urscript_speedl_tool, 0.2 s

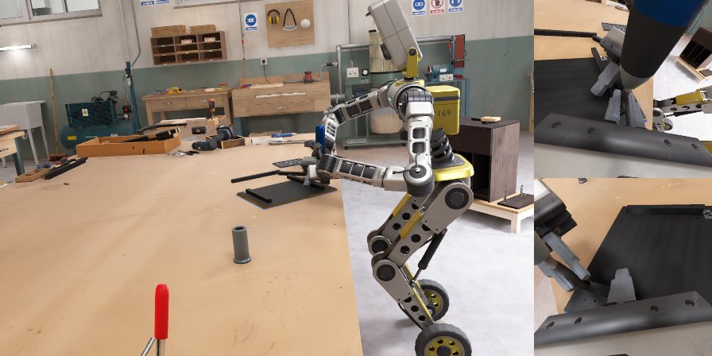R 111 498 1716, -46 58 -68, -83 0 56, 0. L 161 465 1682, -4 43 90, 100 3 3, 10. Base. Camera 521, -2 26 97, 100 8 0

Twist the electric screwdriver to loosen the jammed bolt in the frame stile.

speedl(in_tool([0.000, 0.000, 0.000, 0.00, 0.00, 0.00]), a=5) # right
rq_move(255) # right
speedl(in_tool([0.003, 0.006, 0.001, 1.05, -0.04, -0.52]), a=5) # left
rq_move(254) # left
set_base([0.000, 0.000, 0.00])
